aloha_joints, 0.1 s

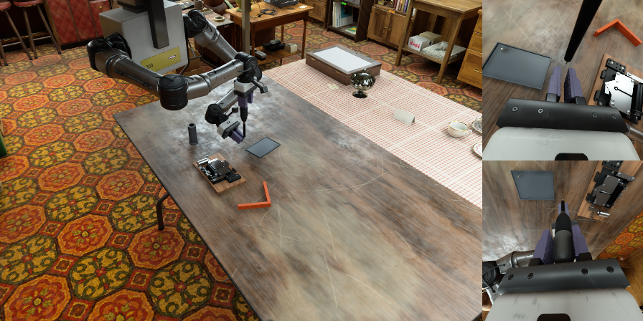R joints 82 -2 -86 85 83 -93 -103, 458 130 291, -2 0 -100, 16 -99 0, 32. L joints 32 36 -88 116 -30 -85 -84, 423 128 89, 89 7 -45, 9 -100 1, 10. Torso joints 725. Base. Camera 1413 -909 1083, -54 57 -62, 74 68 -2
[0.564, 0.631, -1.528, 2.030, -0.518, -1.480, -1.473, 0.11, 1.426, -0.029, -1.506, 1.482, 1.446, -1.630, -1.791, 0.34, 0.725, 0.000, 0.000, 0.000]

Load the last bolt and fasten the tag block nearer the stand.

[0.536, 0.669, -1.477, 2.085, -0.461, -1.451, -1.388, 0.11, 1.433, 0.031, -1.493, 1.516, 1.455, -1.640, -1.818, 0.00, 0.725, 0.000, 0.000, 0.000]
